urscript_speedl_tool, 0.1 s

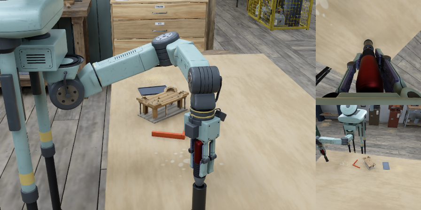R 113 593 928, 0 100 -2, 64 -1 -77, 35. Base. Camera 760, 0 41 91, 100 0 0

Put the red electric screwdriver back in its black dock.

speedl(in_tool([0.000, 0.000, 0.033, 0.00, 0.00, 0.00]), a=5)
rq_move(255)
set_base([0.000, 0.000, 0.00])
